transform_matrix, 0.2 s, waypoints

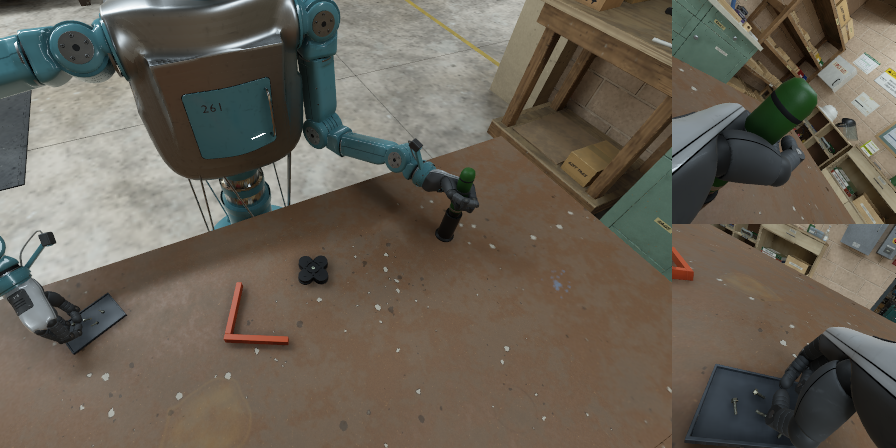R 422 -438 20, 9 32 -94, 99 3 10, 0, tips 18 37 106, 19 57 108, 6 43 74. L 582 381 154, 93 -37 -1, -36 -93 7, 0, tips 35 -63 103, 20 -37 69, 6 -37 68. Base. Camera 893 -102 744, -54 28 -79, 43 90 3
right matrix: -0.062 0.994 0.089 0.422 0.948 0.031 0.317 -0.438 0.312 0.104 -0.944 0.020; gripper: 0.000; thumb: 0.018 0.037 0.106; index: 0.019 0.057 0.108; middle: 0.006 0.043 0.074
left matrix: 0.041 -0.363 0.931 0.582 0.063 -0.929 -0.365 0.381 0.997 0.074 -0.015 0.154; gripper: 0.000; thumb: 0.035 -0.063 0.103; index: 0.020 -0.037 0.069; middle: 0.006 -0.037 0.068
base: 0.000 0.000 0.000

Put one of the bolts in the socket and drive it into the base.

right matrix: -0.062 0.994 0.089 0.419 0.948 0.031 0.316 -0.435 0.311 0.104 -0.945 0.022; thumb: 0.018 0.038 0.106; index: 0.019 0.056 0.108; middle: 0.006 0.043 0.075
left matrix: 0.048 -0.360 0.932 0.581 0.062 -0.930 -0.362 0.382 0.997 0.075 -0.023 0.154; thumb: 0.034 -0.065 0.102; index: 0.021 -0.045 0.057; middle: 0.006 -0.045 0.056
